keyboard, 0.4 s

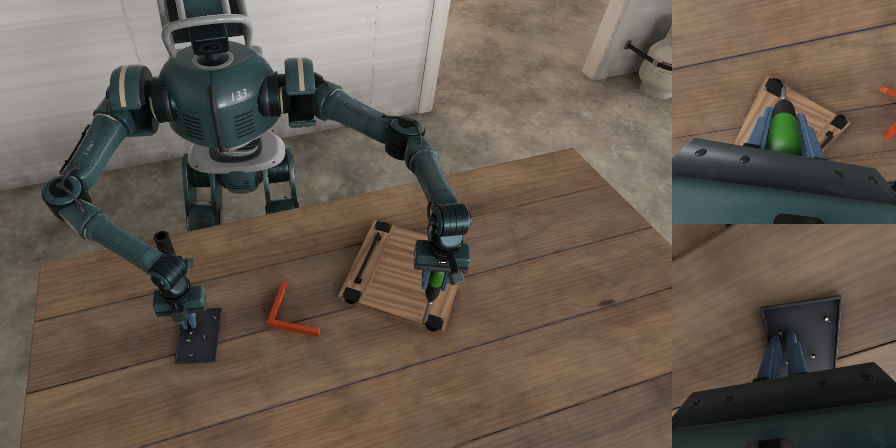R -359 1069 660, 0 100 1, 99 0 14, 10. L 224 911 665, -1 100 0, -99 -1 10, 32. Base. Camera 1847, 0 73 68, 100 0 0

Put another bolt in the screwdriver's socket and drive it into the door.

R> f4 L> f5 s1 x32
